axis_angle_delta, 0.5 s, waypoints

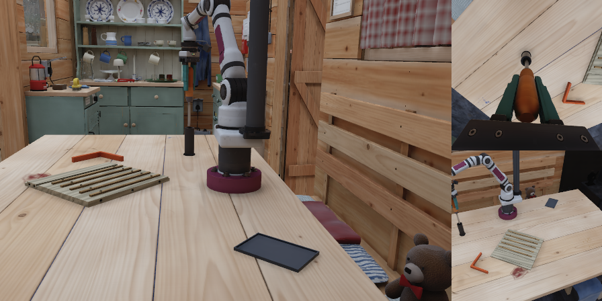R 124 -416 1031, 0 0 -100, 67 74 0, 30. Camera 188 1221 1149, -13 -97 -22, -99 12 2

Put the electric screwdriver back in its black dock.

position: -0.1 -0.2 -6.4; rotation: -0.61 0.79 0.02 0.3; gripper: 0.1
